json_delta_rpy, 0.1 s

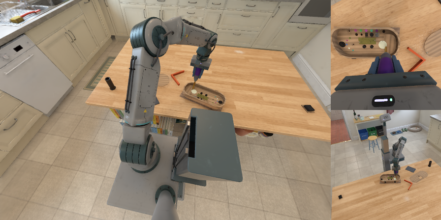R -171 -530 166, 0 0 -100, 97 -25 0, 34. Base. Head -80 58. Camera -65 82 667, 9 -52 -85, -99 -17 0

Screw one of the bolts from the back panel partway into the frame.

{"arm": {"position": {"x": -0.4, "y": 0.7, "z": -1.3}, "grip": 0.22}}
